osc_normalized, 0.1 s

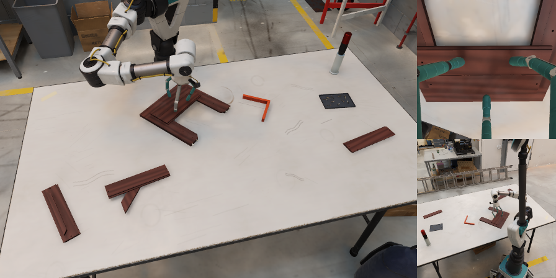R 435 -265 810, -22 -4 -98, -33 -94 11, 83, tips 0 -48 200, 43 25 201, -40 23 200. Base. Camera 1303 -908 1783, -47 46 -76, 69 73 1

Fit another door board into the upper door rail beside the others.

[0.000, -0.001, 0.005, 0.000, 0.000, 0.000, 0.08, 0.000, 0.000, 0.000, 0.000, 0.000, 0.000, 0.000, 0.000, 0.000, 0.000, 0.000, 0.000]
